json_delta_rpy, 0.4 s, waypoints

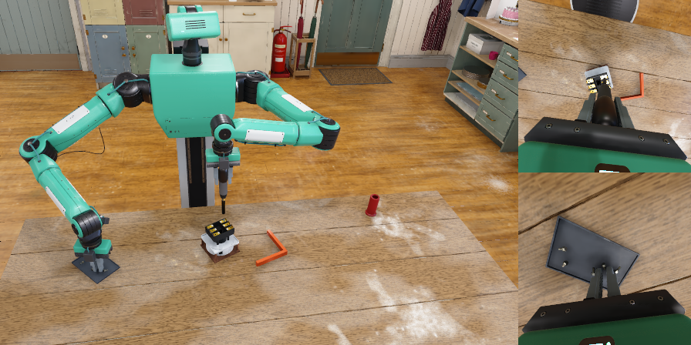R 580 -368 20, 0 0 -100, 19 98 0, 9. L 482 78 297, 0 1 -100, 0 100 1, 34. Base. Camera 1636 -33 1166, -80 16 -58, 16 99 5

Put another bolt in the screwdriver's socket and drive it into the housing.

{"right": {"position": {"x": -0.6, "y": 1.1, "z": -6.4}, "rotation": {"roll": -0.1, "pitch": -0.1, "yaw": -0.2}, "grip": 0.09}, "left": {"position": {"x": 0.0, "y": 0.3, "z": 0.9}, "grip": 0.23}}
